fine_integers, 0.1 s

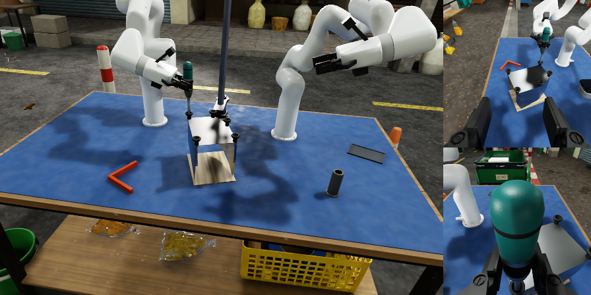R 333 -88 324, 0 95 -32, 100 0 0, 34. L 472 360 470, 0 -94 -34, -100 0 0, 62. Camera 1356 196 705, -84 -11 -53, -15 99 4
33298,-8815,32352,-14455,-14407,-10341,3386,47179,36036,47033,14606,-14584,10245,6213

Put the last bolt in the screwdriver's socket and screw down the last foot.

33194,-8838,31872,-14473,-14443,-10371,2426,47184,36038,47033,14606,-14584,10245,6211
